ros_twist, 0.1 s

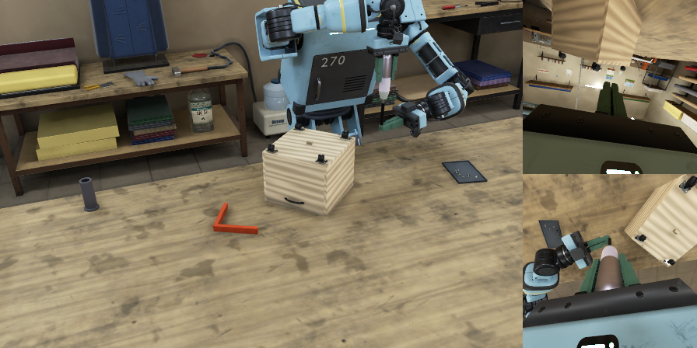R 494 -51 1130, 0 -1 -100, 3 -100 1, 32. L 494 -42 965, 13 -98 -16, 99 13 0, 2. Base. Camera 1840 -810 1622, -85 23 -47, 28 96 -5

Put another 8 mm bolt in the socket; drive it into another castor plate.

right_twist: {linear: {x: 0.000, y: 0.000, z: 0.000}, angular: {x: 0.00, y: 0.00, z: 0.00}}
right_gripper: {position: 0.000}
left_twist: {linear: {x: 0.000, y: 0.000, z: 0.000}, angular: {x: 0.00, y: 0.00, z: 0.00}}
left_gripper: {position: 0.017}
cmd_vel: {linear: {x: 0.000, y: 0.000}, angular: {z: 0.00}}
